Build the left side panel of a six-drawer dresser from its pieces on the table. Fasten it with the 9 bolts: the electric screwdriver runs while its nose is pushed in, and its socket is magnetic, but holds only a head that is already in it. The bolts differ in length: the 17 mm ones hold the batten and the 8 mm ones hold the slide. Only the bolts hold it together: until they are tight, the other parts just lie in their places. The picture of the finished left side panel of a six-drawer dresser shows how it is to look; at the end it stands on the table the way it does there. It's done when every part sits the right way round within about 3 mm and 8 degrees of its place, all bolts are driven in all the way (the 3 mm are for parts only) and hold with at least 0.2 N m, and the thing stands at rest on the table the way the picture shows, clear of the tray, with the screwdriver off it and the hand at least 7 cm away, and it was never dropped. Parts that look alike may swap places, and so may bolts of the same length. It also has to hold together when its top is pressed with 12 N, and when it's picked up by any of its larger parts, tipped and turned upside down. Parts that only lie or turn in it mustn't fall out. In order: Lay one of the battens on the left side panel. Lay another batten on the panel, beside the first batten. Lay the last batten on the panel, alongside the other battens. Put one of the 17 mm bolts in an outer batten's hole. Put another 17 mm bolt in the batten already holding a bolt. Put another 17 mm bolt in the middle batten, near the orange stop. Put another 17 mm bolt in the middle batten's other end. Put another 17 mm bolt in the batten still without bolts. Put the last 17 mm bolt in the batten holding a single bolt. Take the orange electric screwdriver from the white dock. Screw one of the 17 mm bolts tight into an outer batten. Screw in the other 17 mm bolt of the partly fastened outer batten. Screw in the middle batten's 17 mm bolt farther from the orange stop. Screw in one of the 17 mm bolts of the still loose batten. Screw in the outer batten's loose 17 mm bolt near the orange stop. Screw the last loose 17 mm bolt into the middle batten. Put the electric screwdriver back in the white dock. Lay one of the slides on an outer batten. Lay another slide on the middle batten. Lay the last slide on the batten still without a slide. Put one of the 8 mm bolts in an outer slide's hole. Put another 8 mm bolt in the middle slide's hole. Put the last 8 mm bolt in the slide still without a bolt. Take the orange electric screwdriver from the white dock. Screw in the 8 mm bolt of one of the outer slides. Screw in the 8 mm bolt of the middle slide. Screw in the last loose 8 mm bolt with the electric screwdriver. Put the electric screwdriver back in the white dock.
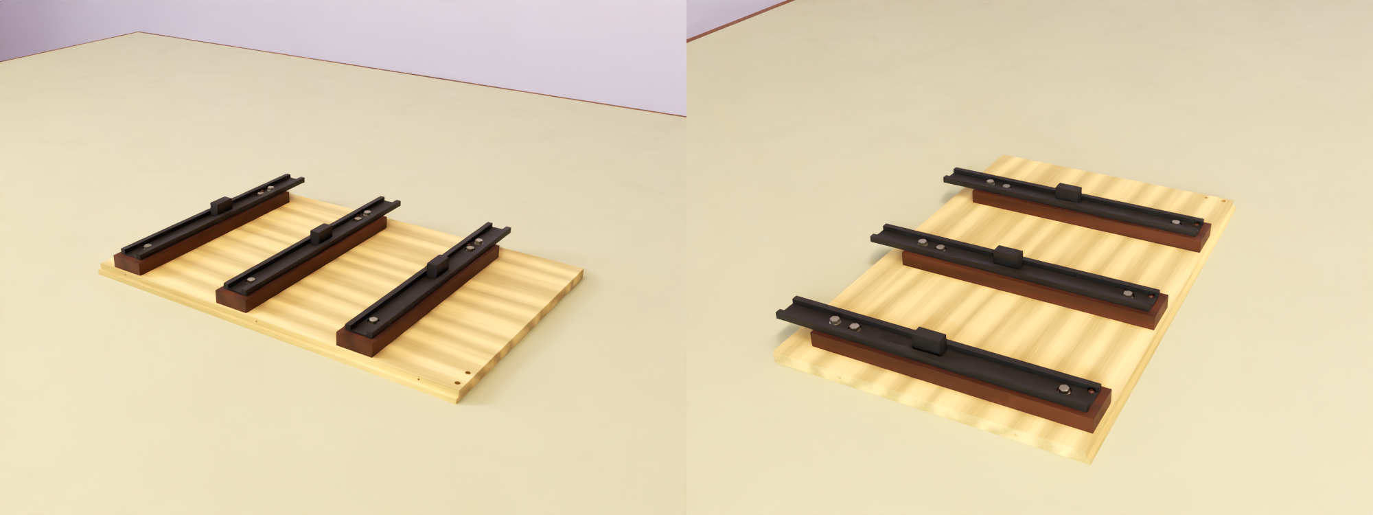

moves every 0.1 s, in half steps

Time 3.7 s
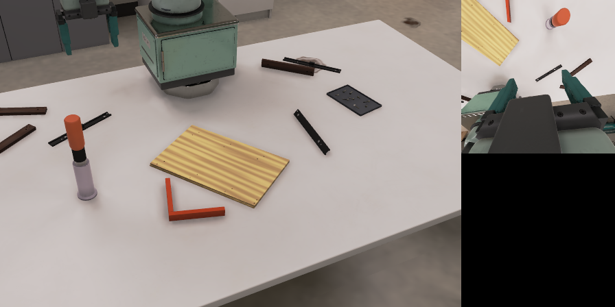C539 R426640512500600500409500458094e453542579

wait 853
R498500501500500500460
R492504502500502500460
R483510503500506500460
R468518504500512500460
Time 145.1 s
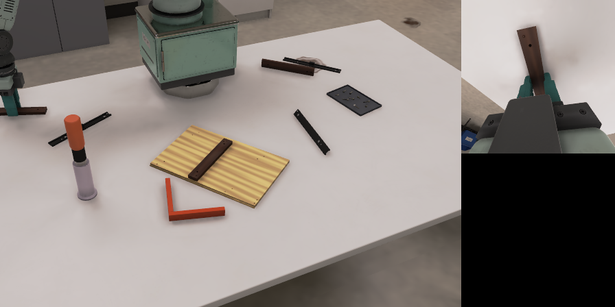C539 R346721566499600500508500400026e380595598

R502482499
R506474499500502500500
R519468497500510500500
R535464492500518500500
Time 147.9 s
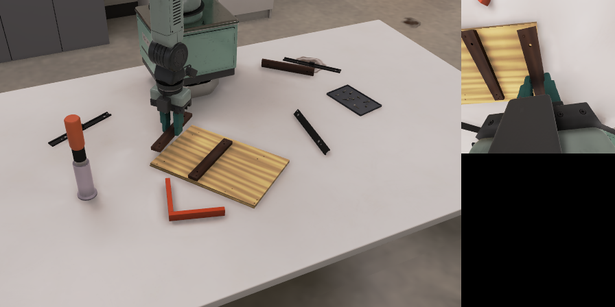C539 R469710529500600500409500542026e469570540

R532516500499516498500
R516512500
R509506500500502500500
R502502499
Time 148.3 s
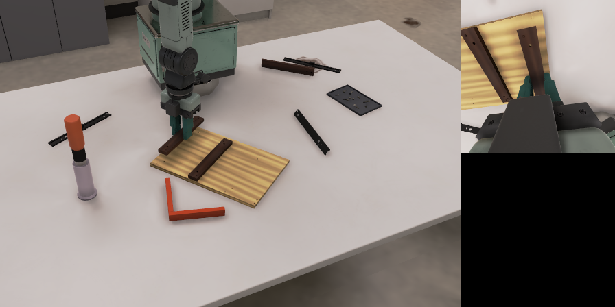C539 R473713530500600500413500549026e471573538

hold
hold
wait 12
R500502500
R499504498
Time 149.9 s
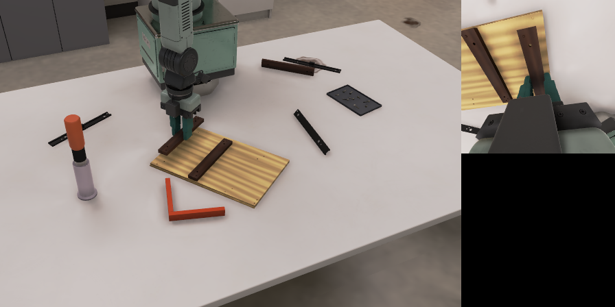C539 R473713529500600500413500549026e471573538

R498506492
R496512489
R493516488
R492516486
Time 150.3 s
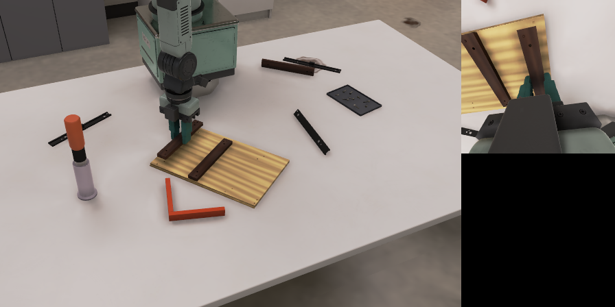C539 R472715528500600500413500549026e471575536

R494514485
R497512490
R498510497
R497508499
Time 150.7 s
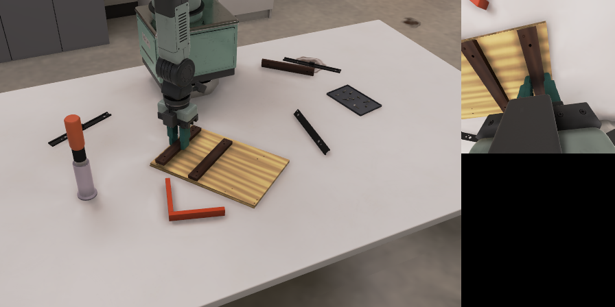C539 R471718525500600500413500549026e470578534

R497508499
R500508500
R500506500
R500504500
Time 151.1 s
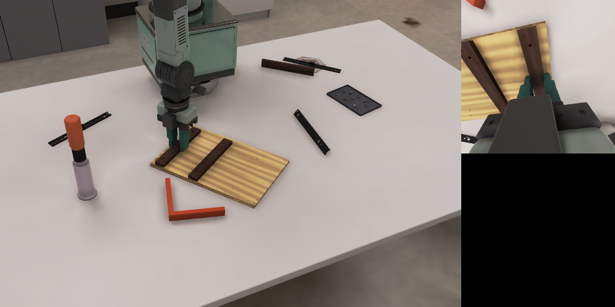C539 R471719525500600500413500549026e469579533

hold
hold
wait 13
R502500499500500500515
R502500499500500500514
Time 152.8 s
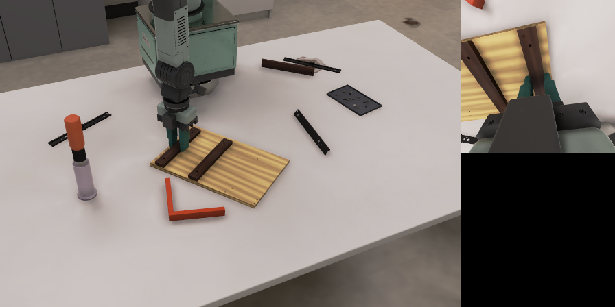C539 R471720526500600500413500549026e470580533

hold
R500500500
hold
hold
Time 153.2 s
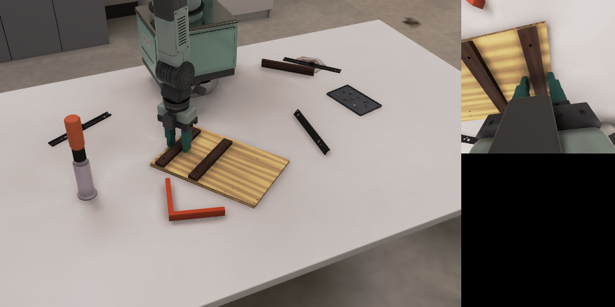C539 R471720525500600500413500549040e469580533

hold
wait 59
R500496500
R502490499
R502482499
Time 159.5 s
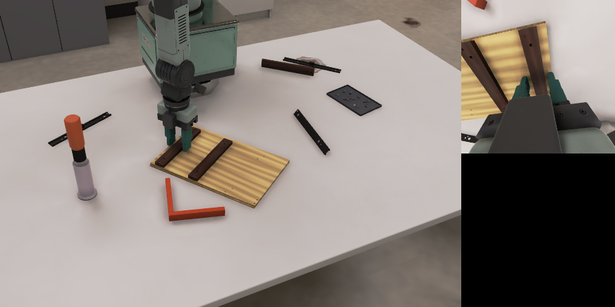C539 R471718525500600500413500549040e470579534

R504474500500498500500
R513466502500494500500
R523460504500488500508
R541462507500480500500
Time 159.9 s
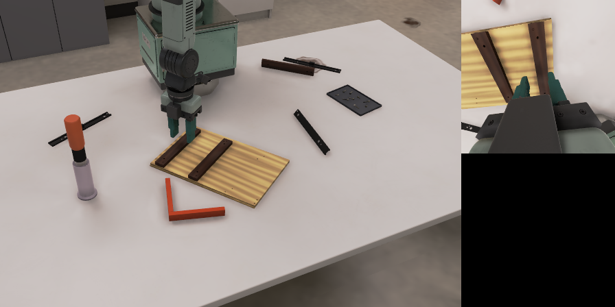C539 R475711526500600500410500543040e475572538

R557466512500474500500
R572472515500468500500
R582478521500466500500
R591484527500466500500
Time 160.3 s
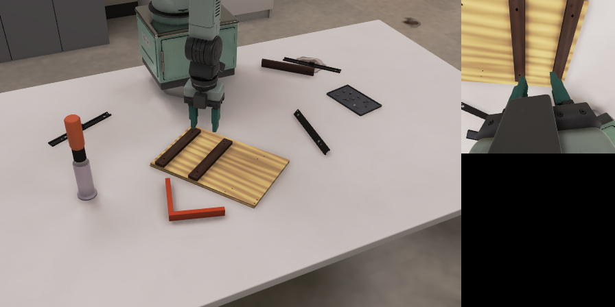C539 R491705530500600500402500521048e489567546

R596488536500464500500
R594490546500466500500
R594492553500468500500
R588494556500470500500
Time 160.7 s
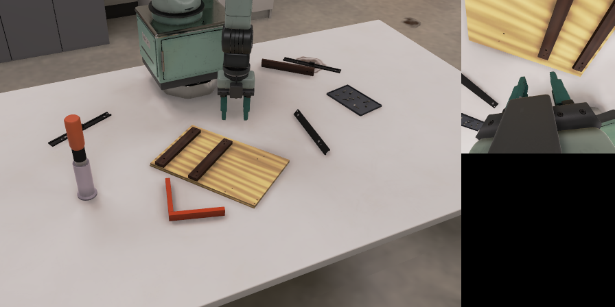C539 R511703540500600500400500496048e505565557

R587496562500472500500
R582494565500474500500
R579492573502474499500
R574492576502474499500e551494575
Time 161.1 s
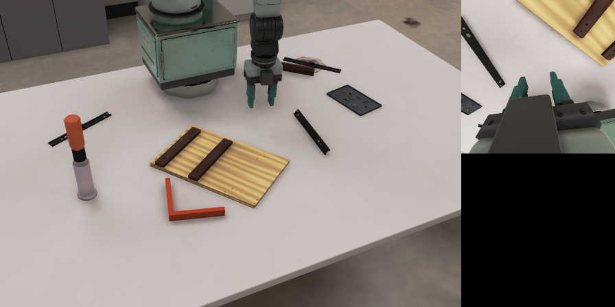C539 R529702555500600500403500476048e518564571

R567494579500474500500
R560496588500474500500
R554496593500474500500
R549498596500474500500
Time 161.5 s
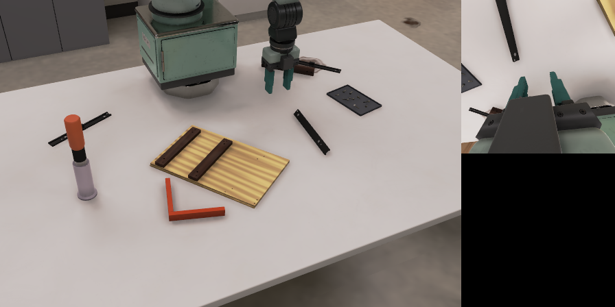C539 R541701574500600500409500458048e527563588

R544500597500474500500
R538500602502474499500
R531498602502472499500
R522498602500470500500
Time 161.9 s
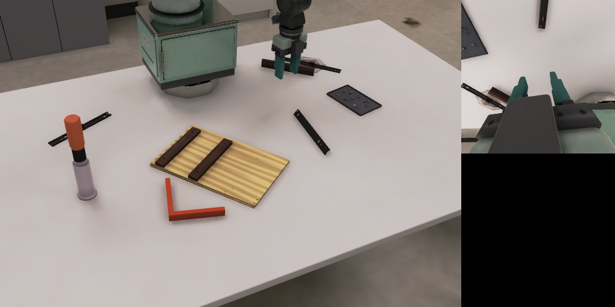C539 R549700596500600500420500440048e531563605

R515500601500468500500
R509502603502466499500
R505502600502466499500
R502502595500464500500
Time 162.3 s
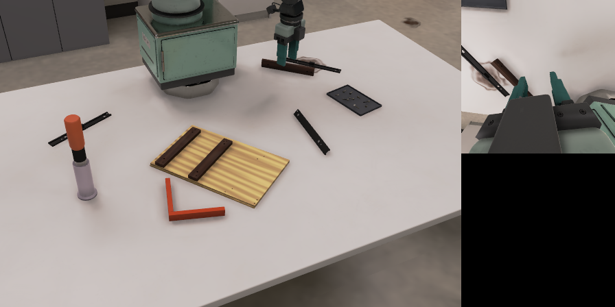C539 R550701618500600500438500422048e530563621

R503504592500462500500
R503510580500464500500
R507518574500468500500
R508520564502472499500
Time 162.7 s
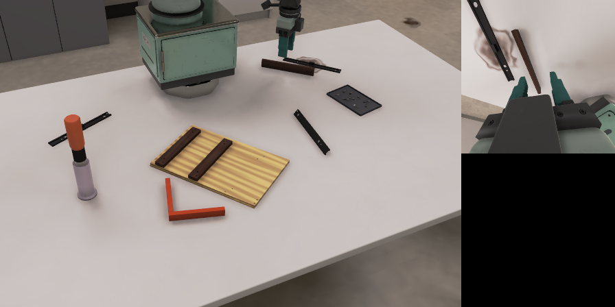C539 R552704635500600500459500409048e529566635

R508518548502478499500
R509514532500484500500
R505512518500492500500
R501508506
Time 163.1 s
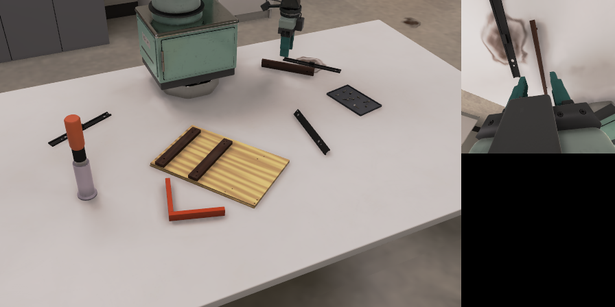C539 R553707641500600500468500405048e530569640

hold
hold
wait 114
R502502499
R504510500
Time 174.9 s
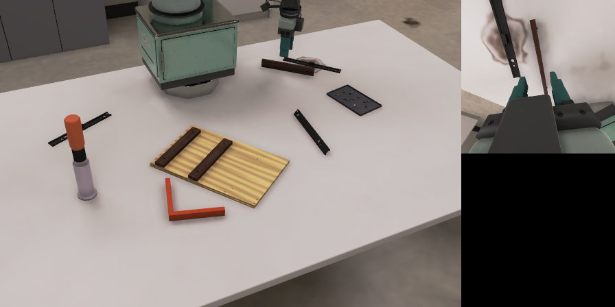C539 R553707641500600500468500405048e531569640

R509522500500498500500
R513534499
R512542498
R506538499
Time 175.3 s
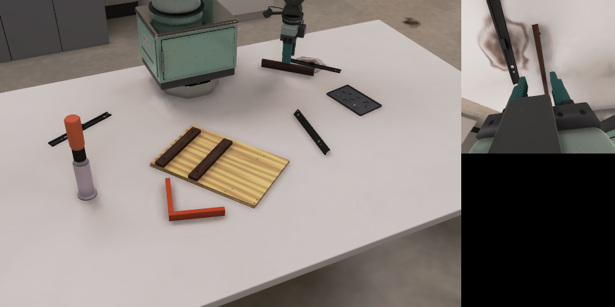C539 R555714641500600500469500405048e536575639

R504528503
R503514505
R502506508
R504502511
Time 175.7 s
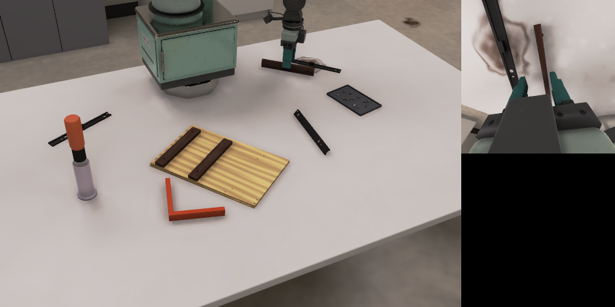C539 R556717642500600500469500405048e538579640

R506500510
R506500510
R503500510
R503500510
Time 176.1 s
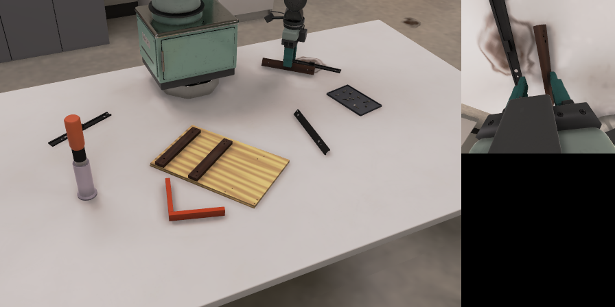C539 R557718644500600500469500405048e538579642

R505498509
R503496505
R501494502
R497494495
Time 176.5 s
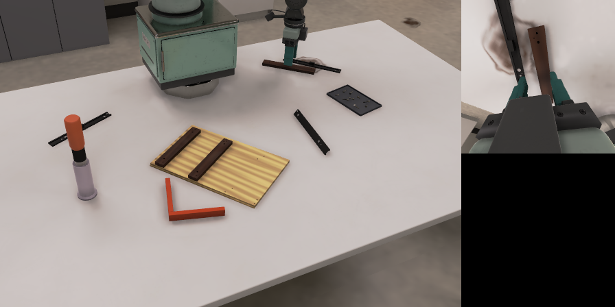C539 R557717645500600500469500405048e537579643

R494494490
R495496487
R496498489
hold
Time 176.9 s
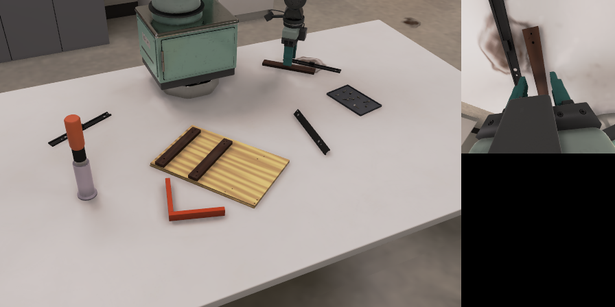C539 R556716643500600500469500405048e537578641

R499500498
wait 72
R502500499
R501504497
R501510497
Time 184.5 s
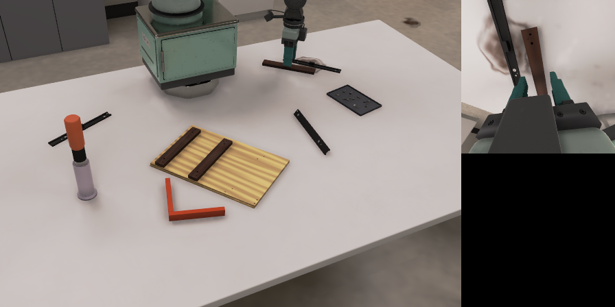C539 R556716642500600500469500405048e537578641

R500514500
R500518500
R499518498
R499518498
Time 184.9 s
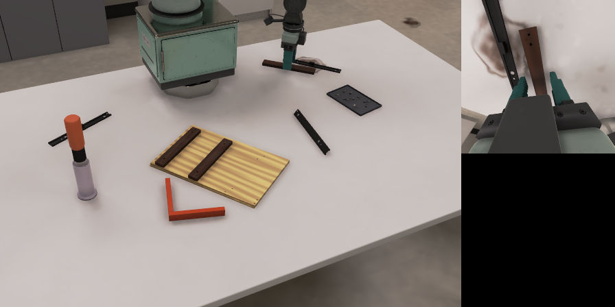C539 R556720642500600500469500405048e539581640

R500512500
R500508500
hold
hold
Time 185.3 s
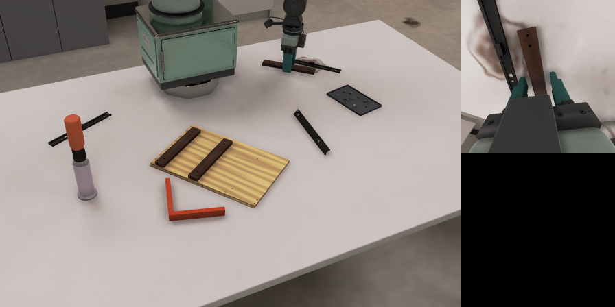C539 R556722642500600500469500405048e541583640

R500500500500500500460
R500500500500500500460
R500500500500500500460
R500500500500500500460
hold
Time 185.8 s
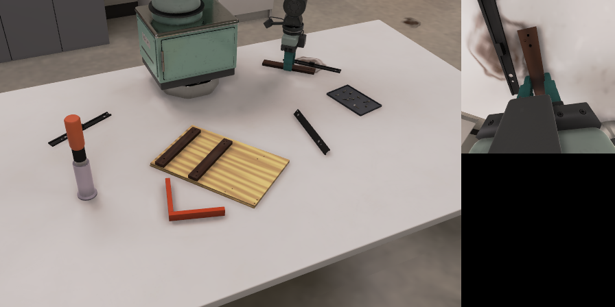C539 R556722642500600500469500405026e541583640

hold
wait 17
R501494502
R501488502
R501478497
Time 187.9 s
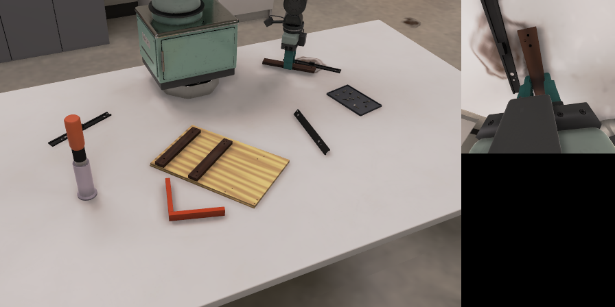C539 R556720642500600500469500405026e540582640

R501470490500498500500
R506464474500492500500
R511464457500488500500
R514466439500484500500
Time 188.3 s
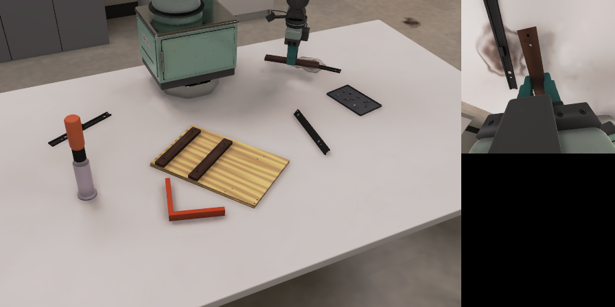C539 R558712635500600500475501403026e537576636

R515470421498478501500
R512478406498474501500
R509484397500474500500
R504486392500474500500
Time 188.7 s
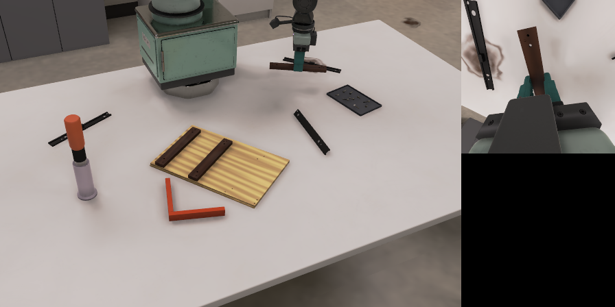C539 R561708615500600500494500400026e538571620

R499486395500474500500
R490490396500476500500
R483494391500476500500
R475496388500476500500
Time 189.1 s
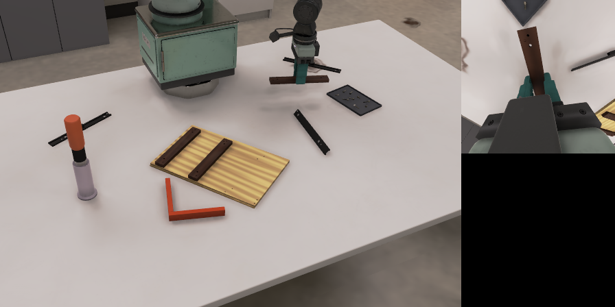C539 R558706592500600501513500401026e536569600

R469496394498478501500
R462496395498478501500e472496424
R460496399500476500500
R455498402500474500500
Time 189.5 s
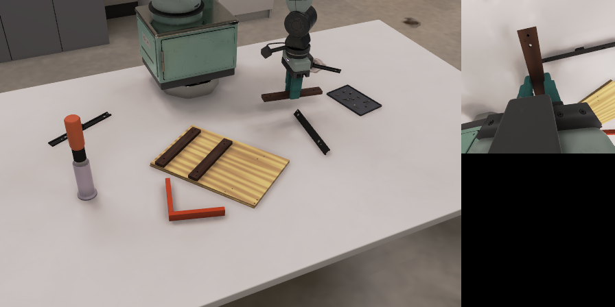C539 R550705569500600500530500405026e529569582

R450498406500476500500
R444498407500476500500
R443498413498474501500
R436500414498472501500
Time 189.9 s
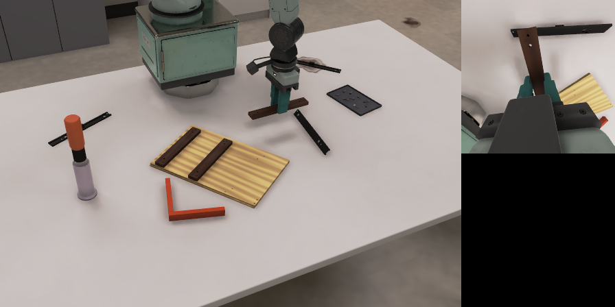C539 R538705550500600500548500412026e519568566

R434502413500472500500
R435502412500470500500
R443502413500470500500
R451504411500472500500e438516445
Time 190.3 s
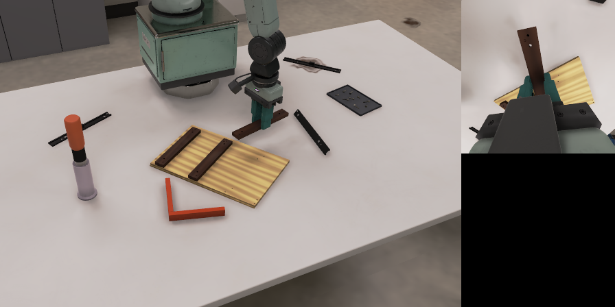C539 R525705531500600500566500425026e505570551

R456506403500472500500
R466508402499472498500
R472512399499472498500
R475514406498474501500
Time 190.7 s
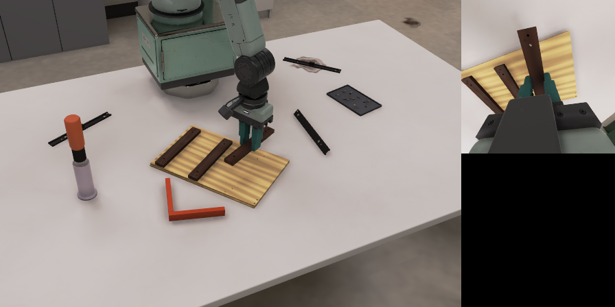C539 R519707512500600500579500438026e491577539

R477518417498478501500
R479520434500482500500
R484518451499488498500
R491514471497494499500
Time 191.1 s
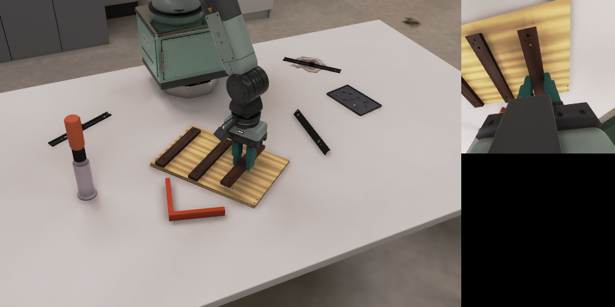C539 R514711497500600500587500450026e484585532

R498510488500496500500
R500506496
hold
hold
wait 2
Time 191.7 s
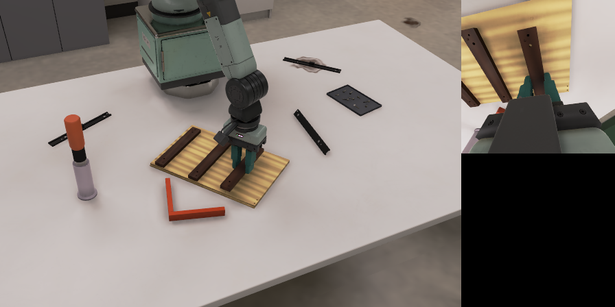C539 R514713496500600500587500451026e483587531

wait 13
R501502502
R502506503
R504512507
R505516513
